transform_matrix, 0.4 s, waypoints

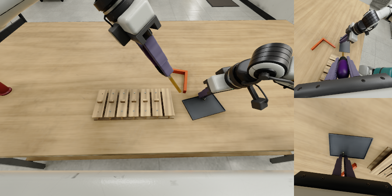R 448 -240 22, 36 9 -93, -23 97 0, 9. L 404 -46 205, 0 -55 -83, -85 -44 29, 31. Base. Camera 143 0 429, 58 0 -82, 0 -100 0
right matrix: -0.903 -0.234 0.362 0.448 -0.216 0.972 0.090 -0.240 -0.373 0.003 -0.928 0.022; gripper: 0.009
left matrix: 0.529 -0.848 0.000 0.404 -0.707 -0.441 -0.553 -0.046 0.469 0.293 -0.833 0.205; gripper: 0.031
base: 0.000 0.000 0.000

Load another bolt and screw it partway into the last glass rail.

right matrix: -0.902 -0.243 0.356 0.448 -0.226 0.970 0.090 -0.240 -0.367 0.001 -0.930 0.018; gripper: 0.005
left matrix: 0.524 -0.852 0.002 0.403 -0.712 -0.439 -0.548 -0.046 0.468 0.286 -0.836 0.206; gripper: 0.000
base: -0.001 0.000 -0.001
